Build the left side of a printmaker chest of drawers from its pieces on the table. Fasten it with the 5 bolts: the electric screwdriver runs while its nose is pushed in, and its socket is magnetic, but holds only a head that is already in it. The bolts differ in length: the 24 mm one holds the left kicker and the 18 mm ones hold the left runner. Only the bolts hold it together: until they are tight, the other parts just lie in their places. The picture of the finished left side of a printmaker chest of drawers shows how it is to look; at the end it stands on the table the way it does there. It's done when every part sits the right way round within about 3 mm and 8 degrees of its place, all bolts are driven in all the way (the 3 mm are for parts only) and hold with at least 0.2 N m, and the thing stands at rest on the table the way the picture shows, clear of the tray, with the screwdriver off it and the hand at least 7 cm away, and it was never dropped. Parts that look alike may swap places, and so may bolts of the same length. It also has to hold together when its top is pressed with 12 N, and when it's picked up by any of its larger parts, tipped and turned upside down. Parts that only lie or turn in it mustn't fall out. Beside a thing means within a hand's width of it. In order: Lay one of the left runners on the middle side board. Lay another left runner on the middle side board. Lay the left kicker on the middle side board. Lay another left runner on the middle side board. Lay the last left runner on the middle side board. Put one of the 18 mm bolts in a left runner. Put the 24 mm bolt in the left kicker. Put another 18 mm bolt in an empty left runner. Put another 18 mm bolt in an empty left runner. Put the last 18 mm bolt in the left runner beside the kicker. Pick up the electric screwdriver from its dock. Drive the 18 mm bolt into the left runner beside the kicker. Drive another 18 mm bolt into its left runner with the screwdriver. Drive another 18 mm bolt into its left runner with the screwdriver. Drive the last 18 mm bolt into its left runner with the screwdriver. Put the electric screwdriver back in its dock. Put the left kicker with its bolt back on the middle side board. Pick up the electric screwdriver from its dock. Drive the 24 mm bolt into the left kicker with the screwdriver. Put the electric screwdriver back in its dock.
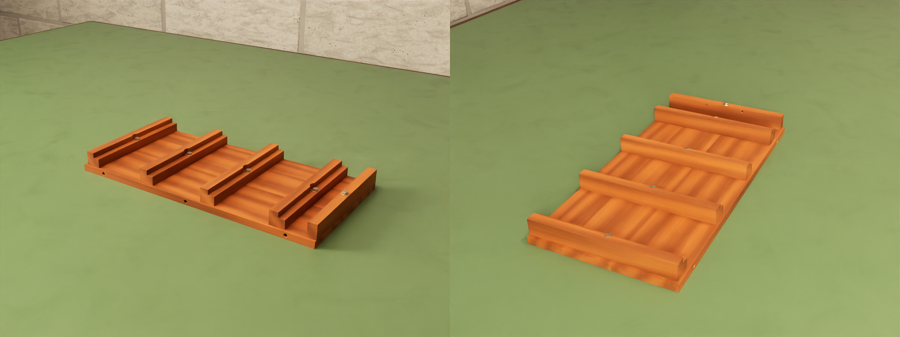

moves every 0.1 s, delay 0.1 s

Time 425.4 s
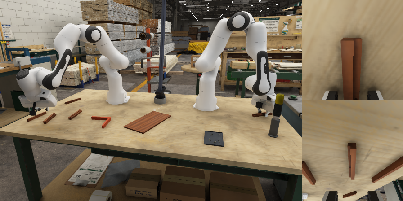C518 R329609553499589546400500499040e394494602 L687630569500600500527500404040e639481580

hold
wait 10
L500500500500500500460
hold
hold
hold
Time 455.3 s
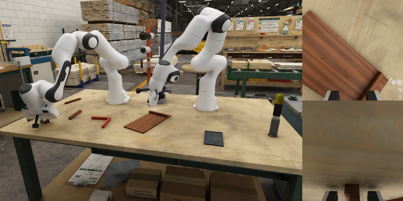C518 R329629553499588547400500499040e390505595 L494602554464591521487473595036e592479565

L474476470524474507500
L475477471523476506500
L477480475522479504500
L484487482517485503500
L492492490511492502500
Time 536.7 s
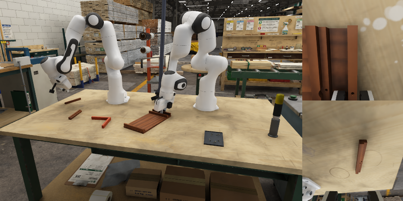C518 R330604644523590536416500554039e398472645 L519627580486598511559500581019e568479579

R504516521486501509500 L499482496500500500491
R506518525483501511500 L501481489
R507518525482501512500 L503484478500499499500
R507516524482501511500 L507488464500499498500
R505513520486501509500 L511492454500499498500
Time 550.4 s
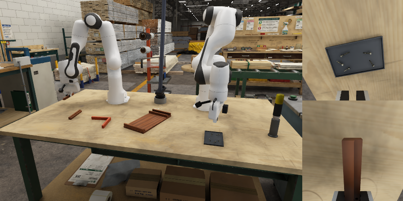C518 R331615642500600500400500499017e396472648 L582605489500600500547500588009e606475571

R508498450500467500500
R511498450499469500500
R514498450499471500500
R518498451499474500500
R521499453500477500500
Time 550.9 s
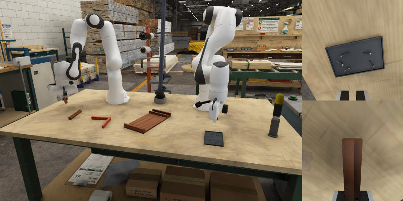C518 R336614616499600500417500445017e398472642 L582605489500600500547500588009e606475571

R523499455500479500500
R526500455499480499500
R528499455499480499500
R529499455500481500500
R530500457500481500500
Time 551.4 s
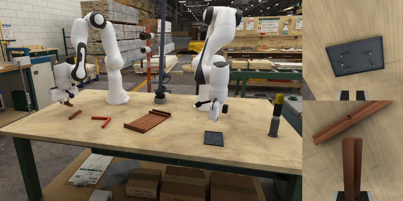C518 R350614591500600500444500417017e401472635 L582605489500600500547500588009e606475571

R533502460499481500500
R538501466499482500500
R541499472500483500500
R544499474500483499500
R545499473500484499500
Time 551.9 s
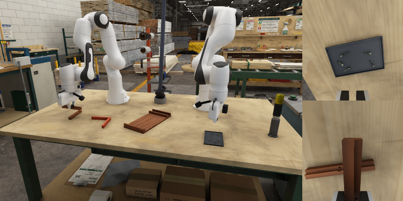C518 R369614572499600501474500403017e405473630 L582605489500600500547500588009e606475571

R546499473500484499500
R546500475500484500500
R547499477499483500500
R548498478499483499500
R548498479500483499500
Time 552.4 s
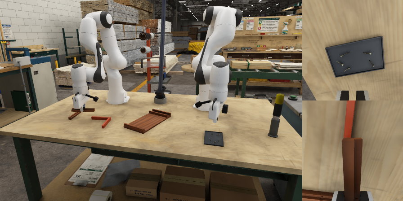C518 R391614560499600500501500400017e410473626 L582605489500600500547500588009e606475571

R549500483500482499500
R550500488500480500500
R552500494500479500500
R553500498500478499500
R554500500500478499500
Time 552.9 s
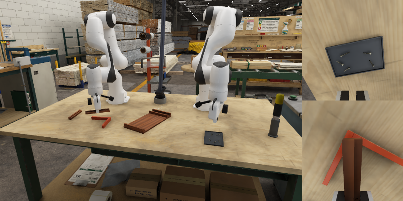C518 R417613552499600500536501407017e415473622 L582605489500600500547500588009e606475571

R553500501500478499500
R552500502500476499500
R551501506500473499500
R551501510500470500500
R550501513500467500500
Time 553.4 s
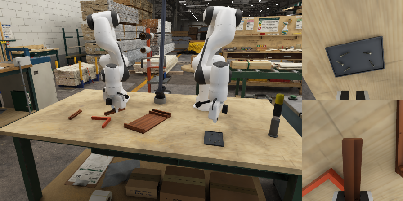C518 R448613553500600500577501436017e422474619 L582605489500600500547500588009e606475571

R548502515500465499500
R545503516500464499500e501505491
R541503515501464499500
R536503513501464499500
R533503511501464499500
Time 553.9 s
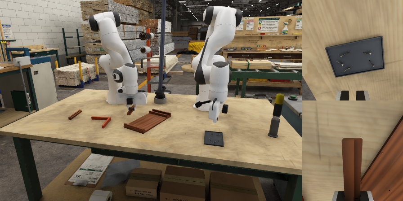C518 R470614560499600500599501490017e424476616 L582605489500600500547500588009e606475571

R534503506500463499500
R536504501500463499500
R536505493500465499500
R536505487500466499500
R531507487500472499500
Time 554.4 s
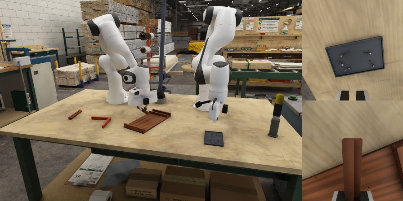C518 R491617561500600501580500561017e424484603 L582604489500600500547500588009e606475571

R524511490500479499500
R513514494500487500500
R505515497
R500512499499499500500
R499508500
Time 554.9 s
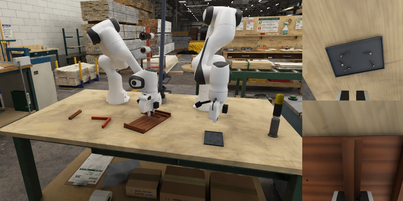C518 R499623557500600501559499581017e426492594 L582605489500600500547500588009e606475571

R500503500
hold
hold
R499500500
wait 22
R500501500
R500501500500499500500
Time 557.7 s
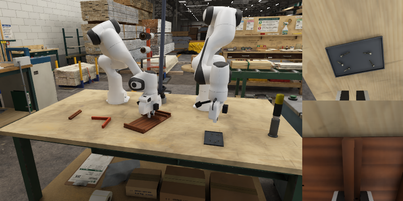C518 R499625557500600501559500581017e426492594 L582605489500600500547500588009e606475571

R500503500
R500505500
R501506500501500499500
R501504500
R500502500500500500500
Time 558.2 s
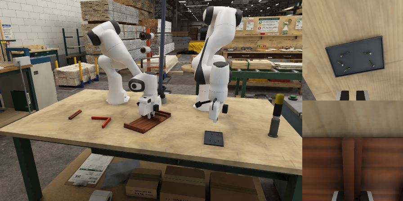C518 R499627557500600502558499581017e426494592 L582605489500600500547500588009e606475571

R500501500
R500502500
R500502500
R500502500
hold
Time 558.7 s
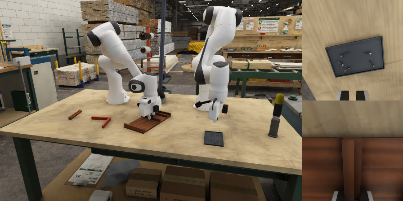C518 R499628557500600501558499581017e426495592 L582605489500600500547500588009e606475571

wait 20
R500501500500500500514
R500501500500500500510
hold
hold
hold
hold
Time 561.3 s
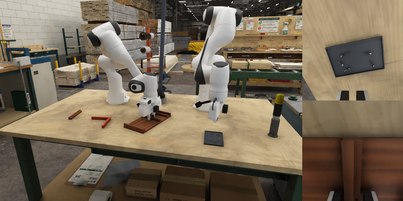C518 R499628557500600501558499581027e426495592 L582605489500600500547500588009e606475571

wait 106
L500501500500501500500
R500497500 L500502501500504500500e505501499
R500493500 L500503503500510500500
R499486499 L500505504500519500500
R495483499500503500512 L499508505500527500500
R490482501500509500500 L499510505500532500500
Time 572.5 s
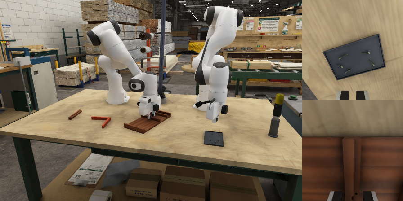C518 R499625557500600501558499581027e426493593 L582606490500600500560500580009e608475571

R483486503500517500500 L499510506500535500500
R473490505500526501500 L499510506500535500500
R465494505501532501500 L499511506500535500500
R462496503501535500500 L498511507500536500500
R462498501500537500500 L499510507500536500500
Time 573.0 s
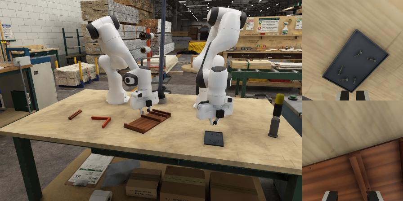C518 R486618559500600501587499549039e422482606 L581612494500600500598500522009e613478567

R463497499500537501500 L499510507500535500500
R463497497500537501500 L499510506500534500500
R464498495500536501500 L499510506500531500500
R464499493500536501500 L499508505500525500500
R464498489500536501500 L499505503500516500500
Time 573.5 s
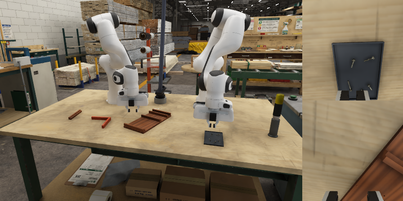C518 R466616557500600500598500482039e421477614 L581617497500600500592500460009e617481564

R462497487500537500500 L500502501500508500500
R459498488500537500500 L500501500500503500500
R456498490500536501500
R455497492500536501500 L500500500
R454497494500537501500
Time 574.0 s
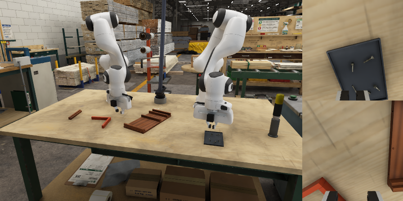C518 R447615552500600500569500428039e419475617 L580618498500600500586500449009e618482563

R452498495500537501500
R451500496500536501500
R449499499500536501500
R449499504500537500500
R449498509499537500500
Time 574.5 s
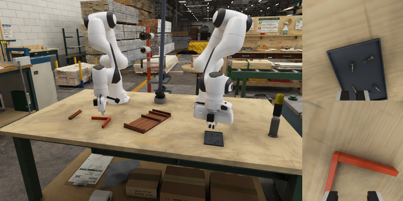C518 R419615551500600500500500400039e414474621 L580618498500600500586500450009e618482563

R450498513500536501500
R452498516500536501500
R455500519500537501500
R457501522500537501500
R459501524500536501500
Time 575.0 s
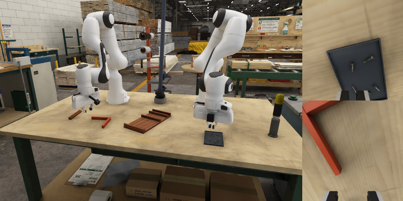C518 R393614559500600500436500423039e411473625 L580618498500600500586500450009e618482563

R462501527500536500500
R464501528500537500500
R468502529501537500500
R471503528501535501500
R475502524500532501500
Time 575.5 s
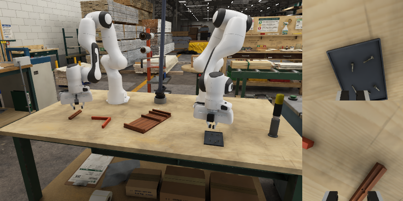C518 R376615572500600499403500475039e409472629 L580618498500600500586500450009e618482563

R479501520500526500500
R486500514500517500500
R492499508501509500500
R497499503
R498500501500500501500
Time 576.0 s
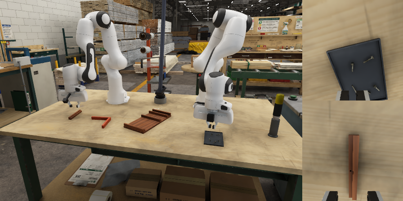C518 R366615582500600500401500517039e407472631 L580618498500600500586500450009e618482563

R500500500
R500500500500500500500
hold
hold
hold
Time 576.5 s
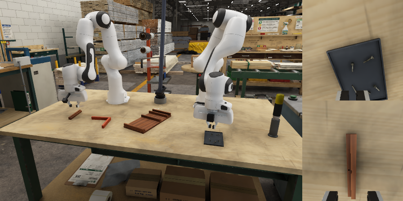C518 R366615582500600500401500517039e407472631 L580618498500600500586500450009e618482563

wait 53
R500501500
R500504499
R501509499
R501515499
R501519499
R501520499500499500500
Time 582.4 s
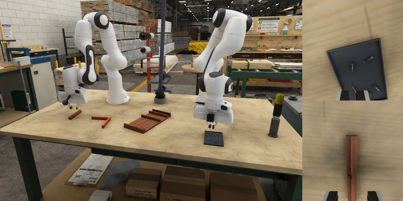C518 R366621582500600500401500517039e403475626 L580618498500600500586500450009e618482563

R501519500
R500517501
R500514501
R500510500
R500506500
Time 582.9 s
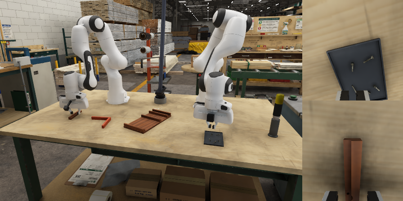C518 R366629582500600500401500516039e398479620 L580618498500600500586500450009e618482563

R500503500
hold
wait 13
R500500500500500500460
hold
hold
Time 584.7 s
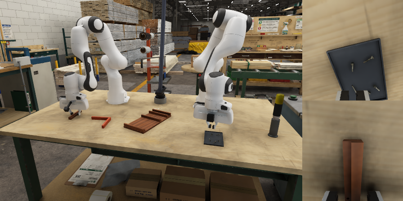C518 R366630582500600500401500516029e397480619 L580618498500600500586500450009e618482563

hold
hold
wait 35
R500498500
R500495501
R500488500
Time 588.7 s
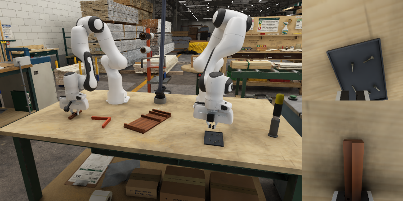C518 R366629582500600500401500516017e397480620 L580618498500600500586500450009e618482563

R500483500
R500479498
R503479497500499500500
R509480490500496500500
R516484482501494500500
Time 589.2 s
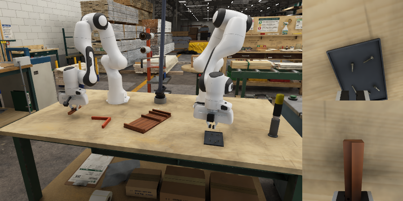C518 R368619580499600499401500514017e405474628 L580618498500600500586500450009e618482563

R524489473501491500500
R532493468500489500500
R538495464499488500500
R541496464500489500500
R543498469500489499500
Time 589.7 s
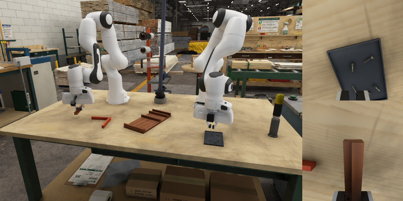C518 R385615563499600500400499495017e411473625 L580618498500600500586500450009e618482563

R545499474499489499500
R547499480499489499500
R549498483500488500500
R551497487500488500500
R552497490500488500500
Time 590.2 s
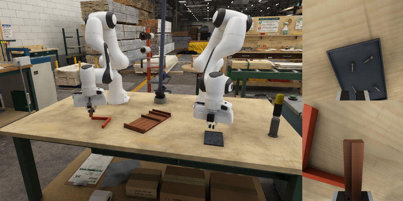C518 R410614552499600500403499474017e417473621 L580618498500600500586500450009e618482563

R552497493500489499500
R552498495500488499500
R551500498500487500500
R550502501500487500500
R550503502499487499500
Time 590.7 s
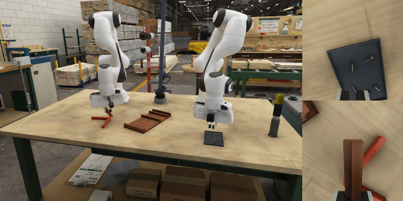C518 R437613550499600500412499453017e425474619 L580618498500600500586500450009e618482563

R550502501499487499500
R550503498500486500500
R549504494500486500500
R549504491500486499500
R550504488500487499500
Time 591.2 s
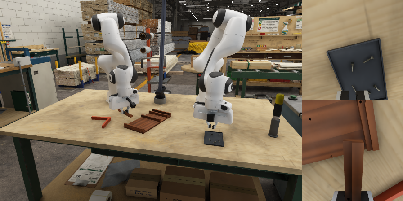C518 R464615547500600499426499433017e431477613 L580618498500600500586500450009e618482563

R548504485500488500500
R544505484500488500500
R536508487499490499500
R527512491499493499500
R516515495499496499500
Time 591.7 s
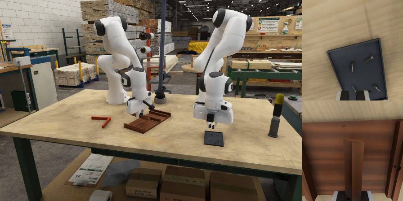C518 R485619540500600499441499420017e437485603 L580618498500600500586500450009e618482563

R507516497500498500500
R502513499
R500507500
R500502500
R499501500
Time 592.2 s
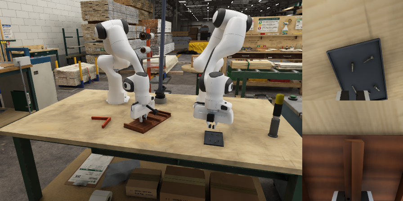C518 R487624539500600499442499419017e439488599 L580618498500600500586500450009e618482563

hold
hold
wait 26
R500501500
R500502500
R500504501
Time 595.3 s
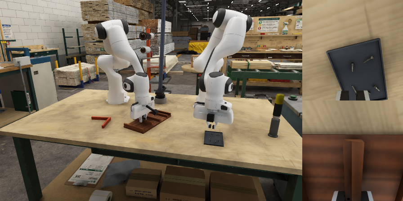C518 R487625540500600500442500419017e439489599 L580618498500600500586500450009e618482563

R500505500
R500505500
R500504500
R500503500
hold
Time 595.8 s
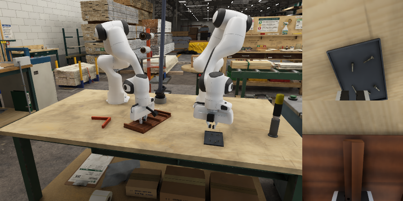C518 R487627540500600499442499419017e439490597 L580618498500600500586500450009e618482563

R500502500
hold
R500502501
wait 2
R499501500
hold
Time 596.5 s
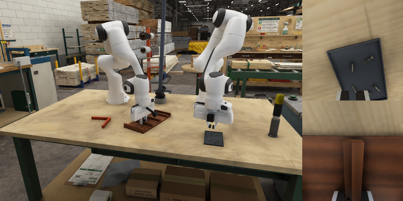C518 R487628540500600499442500419017e439490597 L580618498500600500586500450009e618482563

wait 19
R499501500500500500514
R499501500500500500509
hold
hold
hold
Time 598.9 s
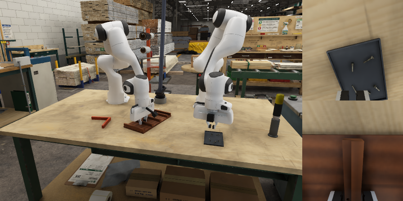C518 R487628540500600499442500419026e439491597 L580618498500600500586500450009e618482563

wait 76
L500501500
R501498500 L500504501
R501494500 L500508501500501500500
R501487499 L500514501
R501482498500500499491 L500518501500501500500
R504479497499499497500 L500518501
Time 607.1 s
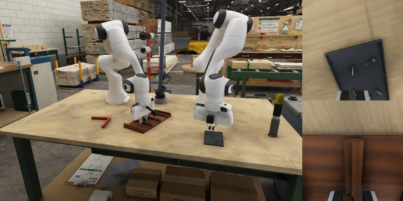C518 R487626540500600499442500419026e439489598 L580621498500600500586500449009e618484561

R509480496498497493500 L500515500500501500500
R517479494497494488500 L500512500
R524479492495493483500 L499509500
R529477491493492479500 L500505500
R531478490492491478500 L500502500
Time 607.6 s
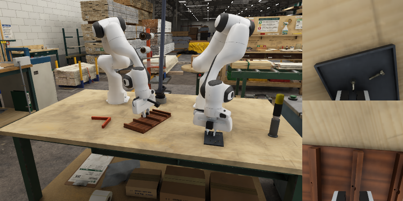C518 R494614537517598495448504414017e433485602 L580629498500600500585500448009e619488555

R530479489491491477500 L500501499
R530480488491491477500
R530479488490492477500 L500501500
R531478489489493478500
R529479490489494479500 L500501500
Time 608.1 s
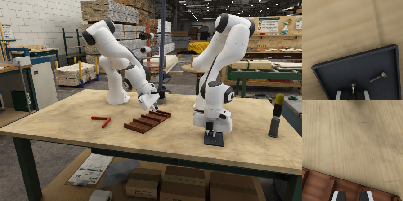C518 R509603531554583485466506406017e416494594 L580630498500600500585500448009e619489554

R524482492491495482500
R515487494494497487500
R508492497496498492500
hold
hold
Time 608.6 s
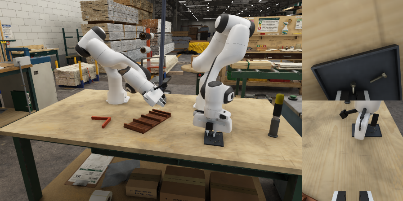C518 R520595528575563480474500403017e404509586 L580630498500600500585500448009e619489554

hold
hold
R500500500
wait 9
L500500500500500500490
hold
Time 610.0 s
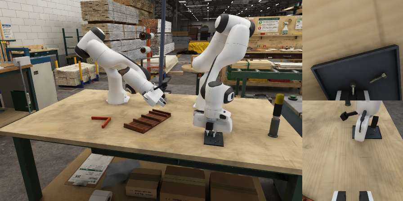C518 R520595528575563480474500403017e404509586 L580630498500600500585500448009e619489554

hold
hold
hold
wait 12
L500498500
L500495499
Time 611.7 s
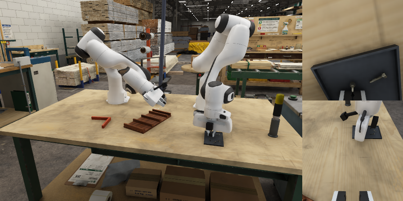C518 R520595528575563480474500403017e404509586 L580630498500600500585500448002e619489554

L500490499
L499485500
L498481501500498501500
L496480503501496502500
L490481506502489504500
